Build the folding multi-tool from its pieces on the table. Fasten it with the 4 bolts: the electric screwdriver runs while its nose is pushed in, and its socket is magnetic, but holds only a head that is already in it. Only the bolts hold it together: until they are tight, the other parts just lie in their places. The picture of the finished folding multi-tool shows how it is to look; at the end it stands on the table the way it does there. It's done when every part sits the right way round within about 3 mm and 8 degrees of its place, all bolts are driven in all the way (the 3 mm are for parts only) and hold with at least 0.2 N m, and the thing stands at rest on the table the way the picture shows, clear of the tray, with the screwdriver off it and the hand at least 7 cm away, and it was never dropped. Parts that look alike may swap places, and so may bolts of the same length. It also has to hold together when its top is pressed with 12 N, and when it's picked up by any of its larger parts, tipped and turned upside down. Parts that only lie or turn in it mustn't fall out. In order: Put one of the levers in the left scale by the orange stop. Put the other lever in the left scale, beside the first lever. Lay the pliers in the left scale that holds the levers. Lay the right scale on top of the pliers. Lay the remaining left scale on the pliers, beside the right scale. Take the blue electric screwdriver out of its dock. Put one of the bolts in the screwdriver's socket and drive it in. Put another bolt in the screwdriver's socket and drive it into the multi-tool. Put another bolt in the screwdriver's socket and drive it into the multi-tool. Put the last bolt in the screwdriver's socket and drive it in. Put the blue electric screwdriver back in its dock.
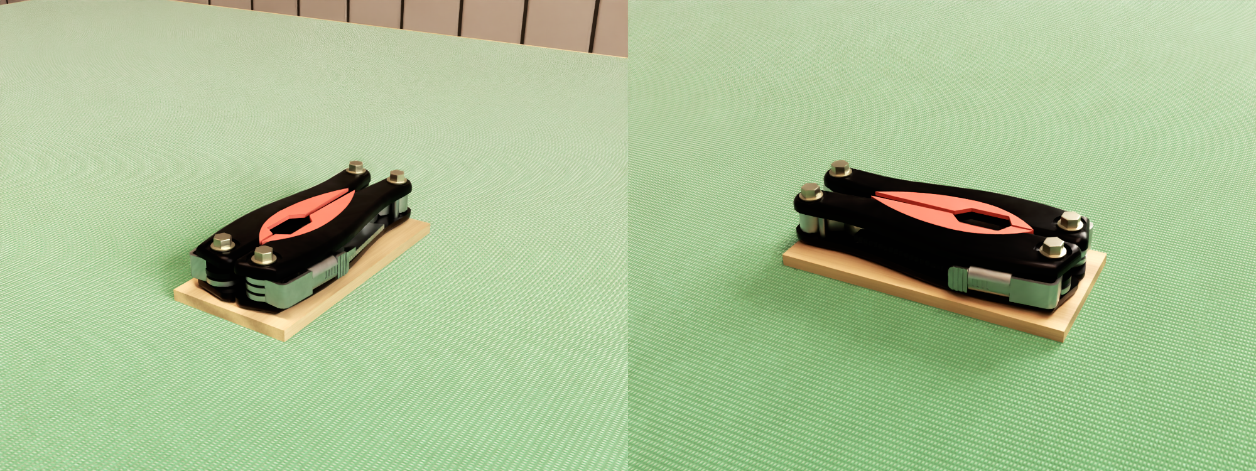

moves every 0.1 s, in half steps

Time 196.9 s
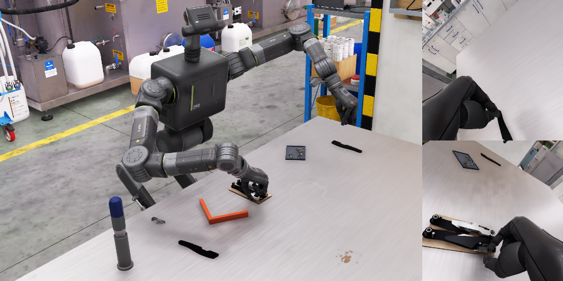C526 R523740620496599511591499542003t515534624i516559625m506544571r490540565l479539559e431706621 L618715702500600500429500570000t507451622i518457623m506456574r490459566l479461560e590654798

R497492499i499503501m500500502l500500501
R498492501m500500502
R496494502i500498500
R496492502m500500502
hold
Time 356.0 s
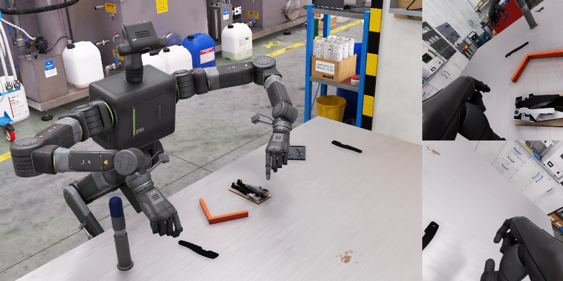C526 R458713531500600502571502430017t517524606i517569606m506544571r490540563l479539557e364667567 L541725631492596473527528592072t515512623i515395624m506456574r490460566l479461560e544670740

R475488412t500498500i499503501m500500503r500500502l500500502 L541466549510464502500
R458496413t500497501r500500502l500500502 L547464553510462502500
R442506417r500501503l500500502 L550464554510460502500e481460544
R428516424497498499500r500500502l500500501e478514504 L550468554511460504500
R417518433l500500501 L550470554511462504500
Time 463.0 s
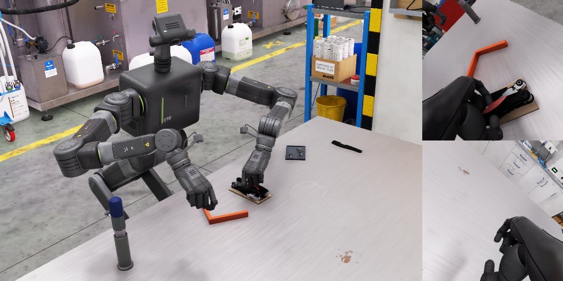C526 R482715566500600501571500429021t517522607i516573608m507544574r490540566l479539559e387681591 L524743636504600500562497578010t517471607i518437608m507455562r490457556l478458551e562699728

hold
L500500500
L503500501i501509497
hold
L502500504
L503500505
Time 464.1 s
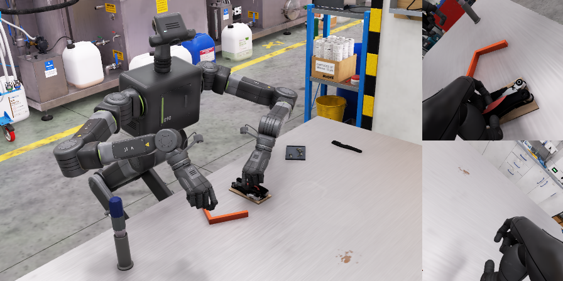C526 R482715566500600501571500429021t517522607i516573608m507544574r490540566l479539559e387681591 L524743636504600500562497578010t517471606i518437608m507455562r490457556l478458551e562700728

Le502494499
hold
L501500502
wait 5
Li501509496
hold
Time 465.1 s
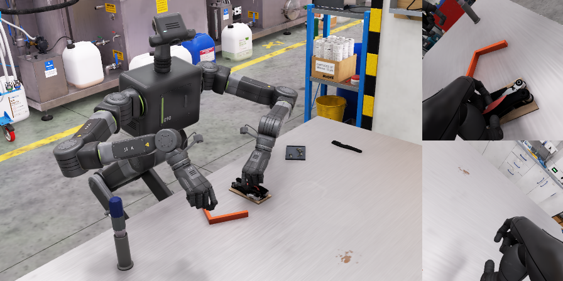C526 R482715566500600501571500429021t517522607i516573608m507544574r490540566l479539559e387681591 L524743636504600500562497578010t517471606i518437608m507455562r490457556l478458551e562699728

hold
hold
hold
hold
hold
hold
hold
hold
Lt500495497
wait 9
L501498502499504498500
L501498502497506499500
hold
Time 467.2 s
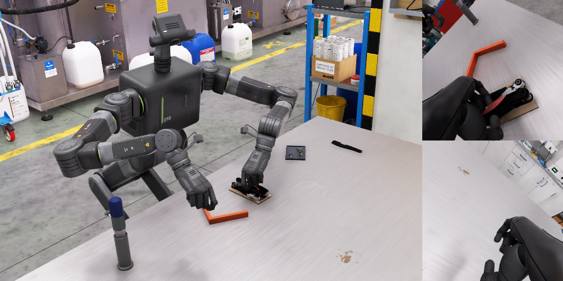C526 R482715566500600501571500429021t517522607i516573608m507544574r490540566l479539559e387681591 L524743636505600499564497577010t517471606i518437608m507455562r490457556l478458551e562699728

hold
hold
hold
Lt499495497
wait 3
L500500500
L500498500
L502498499
hold
L503500501
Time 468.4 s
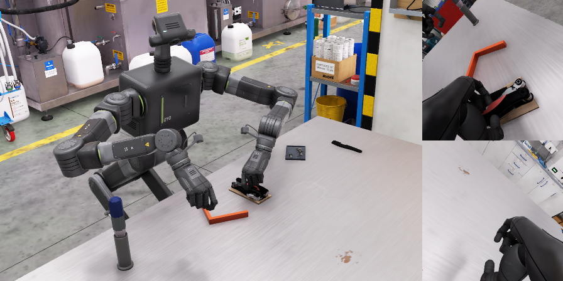C526 R482715566501600501571500429021t517522607i516573608m507544574r490540566l479539559e387681591 L524743636505600499564498577010t518471607i518437608m507455562r490457556l478458551e562699728

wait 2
L502502504
hold
L502500504
L499500503
hold
L498500501
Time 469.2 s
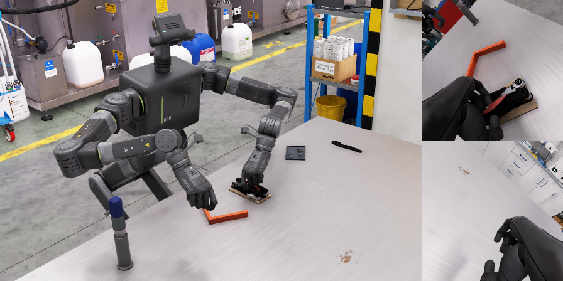C526 R482715566500600501571500429021t517522607i516573608m507544574r490540566l479539559e387681591 L524743636505600499564498577010t517471606i518437608m507455562r490457556l478458551e562699728

hold
L500500500
L502500499
L502502499t498496497
hold
L504502503i502510495
hold
L502504504
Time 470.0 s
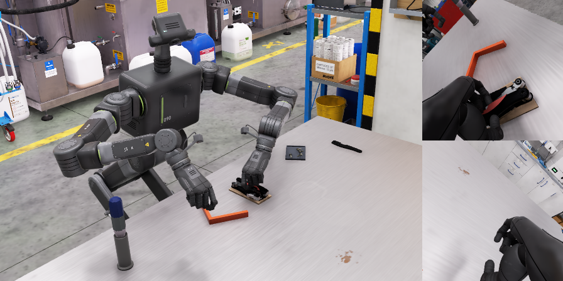C526 R482715566501600501571500429021t517522607i516573608m507544574r490540566l479539559e387681591 L524743636505600499564498577010t517471606i518437608m507455562r490457556l478458551e562699728

L501504502
Li502509496
hold
hold
Lt498496498
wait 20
L501502502501502497500
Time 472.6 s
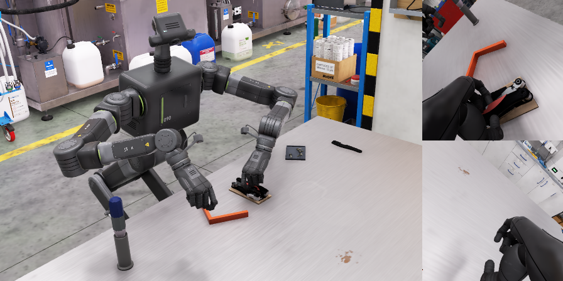C526 R482715566500600501571500429021t517522607i516573608m507544574r490540566l479539559e387681591 L524743636505600499564498577010t517471606i519437608m507455562r490457556l478458551e562699728

L501500502
L500500500500504496500
hold
hold
L503500501
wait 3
L501500502
hold
L498502501
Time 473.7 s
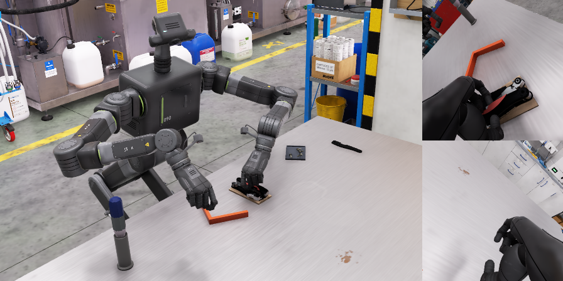C526 R482715566500600501571500429021t517522607i516573608m507544574r490540566l479539559e387681591 L524743636507600499565496576010t518471606i519437608m507455562r490457556l478458551e562698727

L500502500
hold
L503502501
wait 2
L504502503
L504500503
hold
L501500502
L499500503
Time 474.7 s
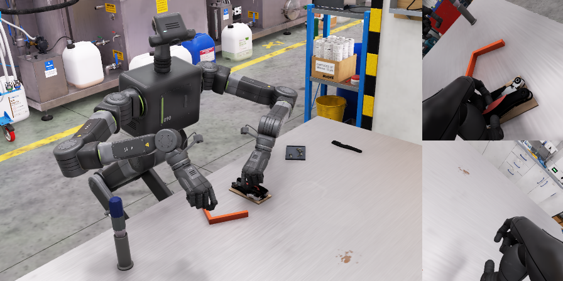C526 R482715566500600501571500429021t517522607i516573608m507544574r490540566l479539559e387681591 L524743636507600499565496576010t518471607i519437608m507455562r490457556l478458551e562698727

hold
L498502501t498495497
hold
L499502498
hold
L502502499
L503502501
hold
L501500502
hold
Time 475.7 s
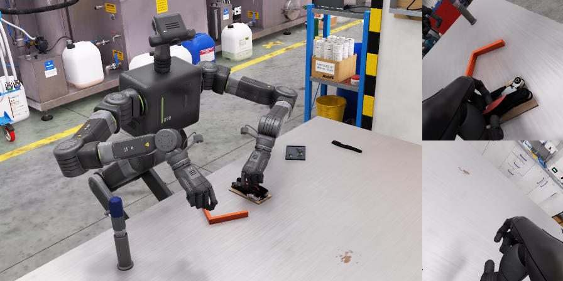C526 R482715566500600501571500429021t517522607i516573608m507544574r490540566l479539559e387681591 L524743636507600499565496576010t518471606i519437608m507455562r490457556l478458551e562699727

L498500501
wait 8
Li501509497
hold
hold
Li501509496
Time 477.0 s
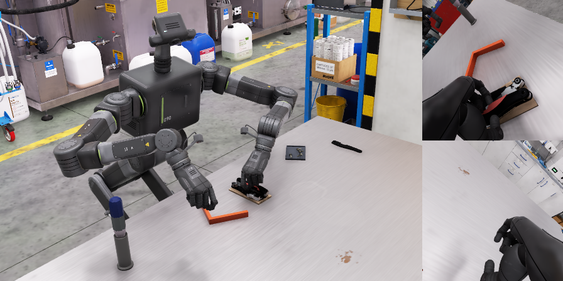C526 R482715566500600501571500429021t517522607i516573608m507544574r490540566l479539559e387681591 L524743636507600499565496576010t517471607i518437608m507455562r490457556l478458551e562699727

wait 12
Lt499497498i500505498
Lt500499500i500501500
Lt500501500i500499500
Lt500502500i501499500
Lt499503500i500498499
Lt499503501i500497500
Lt499505501i499495500m500501504r500501502l500501502
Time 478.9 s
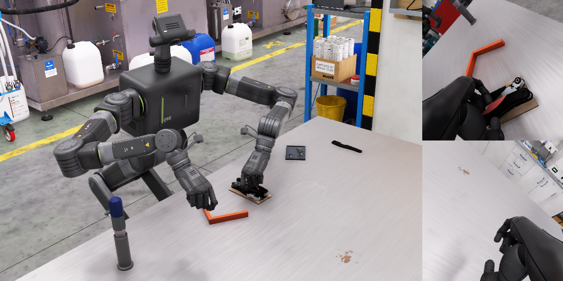C526 R482715566500600501571500429021t517522607i516573608m507544574r490540566l479539559e387681591 L524743636507600499565496576016t517475607i518433608m507455562r490457556l478459551e562699727

Lt499504500i499496500m500501506r500502506l500502505
Lt500501499m500500507r500501504l500501504
Lt500499499m500500506r500501506l500501505
Lm500500505r500501505l501501504
Lt500499500m500501504
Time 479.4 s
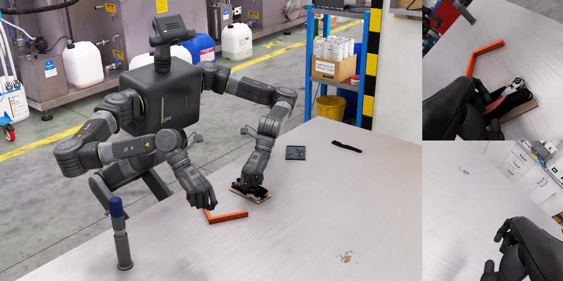C526 R482715566500600501571500429021t517522607i516573608m507544574r490540566l479539559e387681591 L524743636507600499565496575018t517476606i517430608m507456572r490459564l479461558e562699727

hold
Ll500500501
Lr500500501
Lm499500501
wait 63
L501492502
L501484502
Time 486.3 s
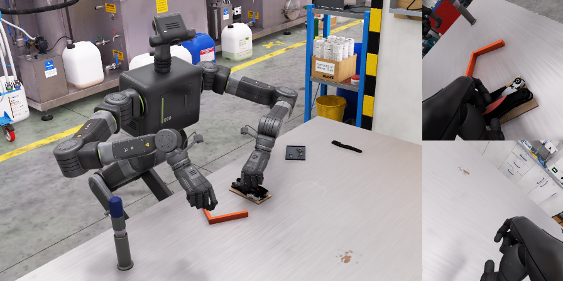C526 R482715566500600501571500429021t517522607i516573608m507544574r490540566l479539559e387681591 L524743636507600499565496576018t517476607i517430608m506457574r490460566l479461559e562699727

L505474506500496500500
L511468510500490500500t500502500i499498500
L519464517498482501500
L525462524498476501500t500502500
L533470531498468501500
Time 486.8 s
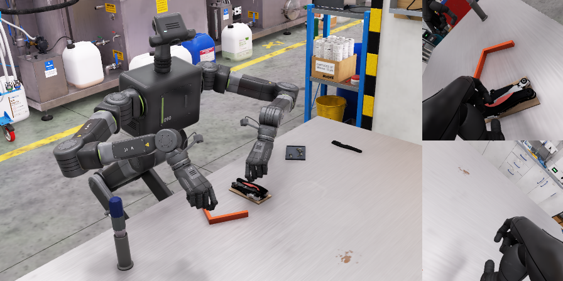C526 R482715566500600501571500429021t517522607i516573608m507544574r490540566l479539559e387681591 L529735639507600499554497584020t517478607i517428608m506457574r490460566l479461559e564695731

L541476534498462501500
L546482536498460501500
L548482535500460500500e510482548
L547484537500460500500
L545486538498460501500
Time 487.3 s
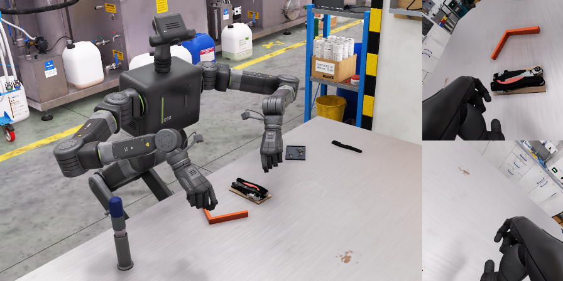C526 R482715566501600501571500429021t517522607i516573608m507544574r490540566l479539559e387681591 L540731648507600501522498597021t517478607i517428608m506457574r490460566l479461559e567691744

L543488539498458501500
L544488536499458498500
L545492534499460498500
L545496534500460500500
L548498535498460501500
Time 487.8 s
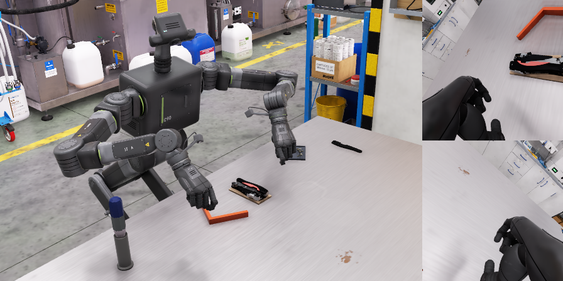C526 R482715566500600501571500429021t517522607i516573608m507544574r490540566l479539559e387681591 L552729656506600502486499599021t517478607i517428608m506457574r490460566l479461559e567690755

L549496537498460501500
L549496538500460500500
L548496539500460500500
L548496539499460498500
L551498537497460499500e498490528
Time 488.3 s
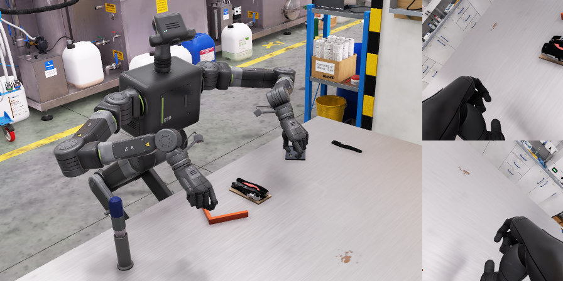C526 R482715566500600501571500429021t517522607i516573608m507544574r490540566l479539559e387681591 L565729666505600502453500588021t517478607i517428608m506457574r490460566l479461559e566690764

L552498539498458501500
L553496537500458500500
L549496537500460500500
L546500536499460498500
L545502538499460498500
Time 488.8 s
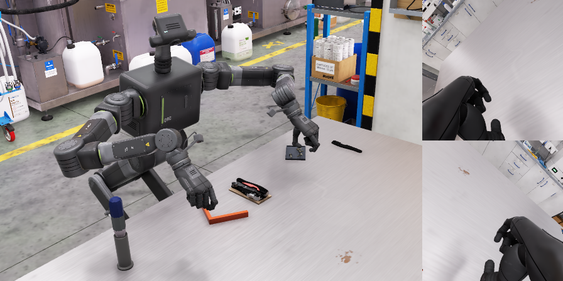C526 R482715566500600501571500429021t517522607i516573608m507544574r490540566l479539559e387682591 L578729675504600502424501565021t517478607i517428608m506457574r490460566l479461559e565688769

L544500536500460500500
L544502536498460501500
L544504536498460501500
L545506538500460500500
L549504537499460498500
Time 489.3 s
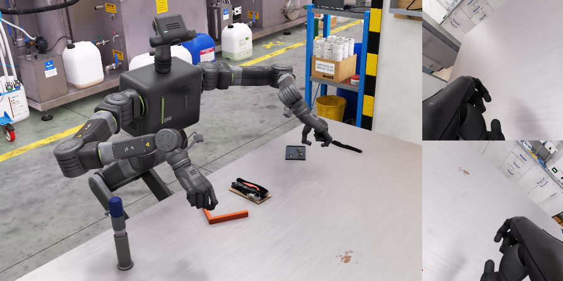C526 R482715566500600501571500429021t517522607i516573608m507544574r490540566l479539559e387682591 L589730684502600503406501535021t517478607i517428608m506457574r490460566l479461559e565689772

L548504535499460498500e500496500
L545504534500460500500
L543506535498458501500
L541508536498460501500
L544510536499460498500
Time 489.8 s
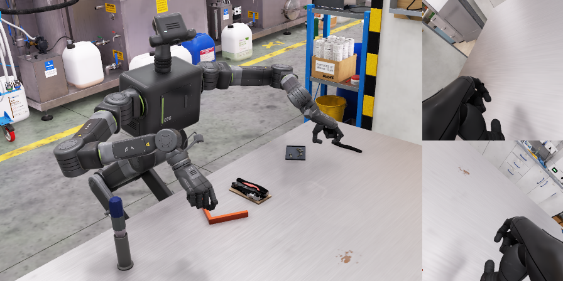C526 R482715566500600501571500429021t517522607i516573608m507544574r490540566l479539559e387681591 L601732693501600502400501500021t517478607i517428608m506457574r490460566l479461559e564689772

L547512537499460498500
L547514537500458500500
L546512536498460501500
L545512534500460500500
L545512534499460498500
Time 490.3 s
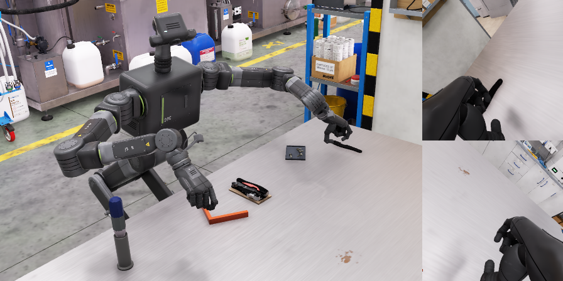C526 R482715566500600501571500429021t517522607i516573608m507544574r490540566l479539559e387681591 L613736703500600501406500465021t517478607i517428608m506457574r490460566l479461559e565690769

L541516534499460498500e505502482
L539518535499460498500
L539520535500460500500
L537522531498462501500
L530522526498468501500
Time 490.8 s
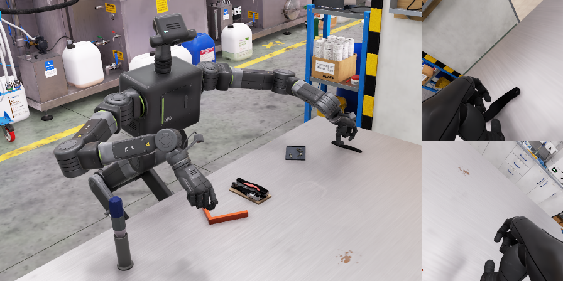C526 R482715566500600501571500429021t517522607i516573608m507544574r490540566l479539559e387682591 L623742711500600500424500435021t517478607i517428608m506457574r490460566l479461559e566692765

L523520520499476498500
L515516513499486498500
L508510507499492498500
L504504505
hold
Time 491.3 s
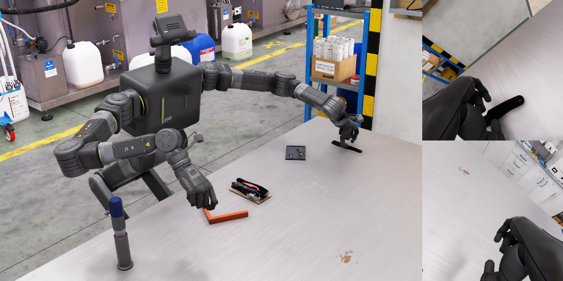C526 R482715566500600501571500429021t517522607i516573608m507544574r490540566l479539559e387682591 L627745713500600499430500428021t517478607i517428608m506457574r490460566l479461559e566694762

hold
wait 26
L498500501
L498504501
L496510502
L496514502
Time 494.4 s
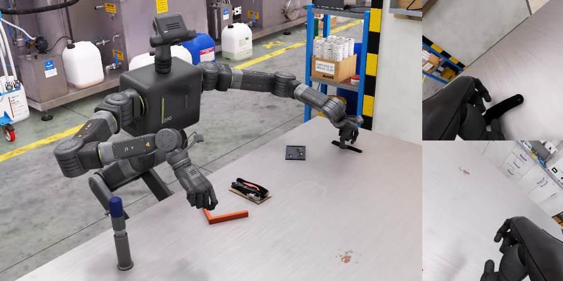C526 R482715566500600501571500429021t517522607i516573608m507544574r490540566l479539559e387682591 L626747713500600499430500428021t517478607i517428608m506457574r490460566l479461559e566694762

L496512502
L498510501
L498506501501500502500
hold
hold
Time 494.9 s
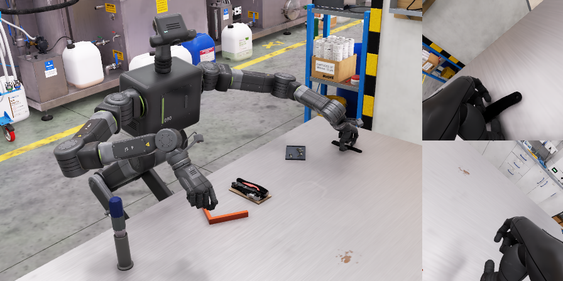C526 R482715566500600501571500429021t517522607i516573608m507544574r490540566l479539559e387682591 L626749713500600500430500428021t517478607i517428608m506457574r490460566l479461559e565695762

hold
Lt501495500i501505500
hold
Li501505500
Li500505500
Lt500499500i500505500
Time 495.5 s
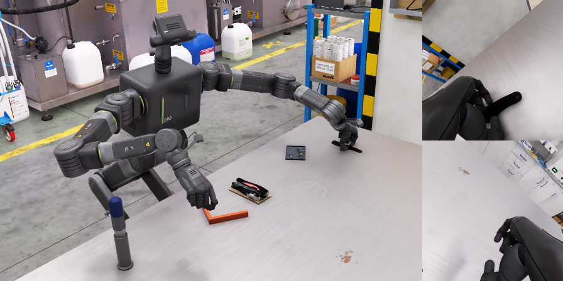C526 R482715566500600501571500429021t517522607i516573608m507544574r490540566l479539559e387682591 L626749713500600500430500428012t518473607i518435608m506457574r490460566l479461559e565695762

L498498501t500499500i501505500
Lt500497500i500503500
Lt500500499i500501499
Lt500497498i500504498m500500498r500500498l500500499
Lt500493497i501508496m501500497r500500497l500500497
Lt501491497i502509496l501500497
